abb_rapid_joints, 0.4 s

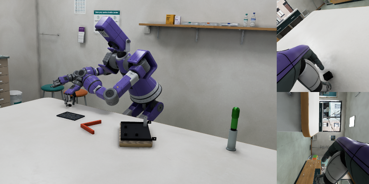R joints 159 131 -135 115 109 -10 -104, 428 -512 816, 72 -49 -49, 67 69 28, 23, tips 15 20 124, 15 73 126, 6 43 74, -10 41 66. L joints 84 3 -65 103 12 -110 73, 497 -84 781, 0 0 -100, -99 -11 0, 23, tips 15 -21 125, 15 -73 126, 6 -44 74, -10 -40 66. Torso joints 294. Base. Camera 1368 1619 1324, -64 -73 -23, -76 65 4
T_ROB_R: MoveAbsJ [158.6,131.4,-134.6,115.2,108.8,-10.3,-104.5], vmax, fine, tool0;
T_ROB_R: g_MoveTo 22.7;
T_ROB_R: Set_thumb [15.1,20.4,124.1];
T_ROB_R: Set_index [15.0,73.1,125.6];
T_ROB_R: Set_middle [5.8,43.1,73.8];
T_ROB_R: Set_ring [-9.8,40.5,65.9];
T_ROB_L: MoveAbsJ [84.4,2.5,-65.2,103.4,11.8,-110.0,72.8], vmax, fine, tool0;
T_ROB_L: g_MoveTo 22.8;
T_ROB_L: Set_thumb [15.2,-20.6,124.6];
T_ROB_L: Set_index [14.8,-73.3,125.7];
T_ROB_L: Set_middle [6.3,-43.6,74.0];
T_ROB_L: Set_ring [-9.9,-40.3,66.2];
Set_torso [294.3];
Set_base [0.0,0.0,0.0];

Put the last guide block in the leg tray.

T_ROB_R: MoveAbsJ [158.6,131.5,-134.6,115.2,108.8,-10.3,-104.5], vmax, fine, tool0;
T_ROB_R: Set_thumb [15.3,20.7,124.1];
T_ROB_R: Set_index [15.6,72.5,125.6];
T_ROB_R: Set_middle [5.8,43.1,73.9];
T_ROB_R: Set_ring [-9.8,40.5,66.0];
T_ROB_L: MoveAbsJ [84.0,2.6,-65.5,103.2,11.4,-109.6,73.0], vmax, fine, tool0;
T_ROB_L: g_MoveTo 0.0;
T_ROB_L: Set_thumb [16.2,-35.7,121.7];
T_ROB_L: Set_index [16.6,-57.3,122.7];
T_ROB_L: Set_middle [6.3,-43.6,71.0];
T_ROB_L: Set_ring [-9.9,-40.3,61.9];
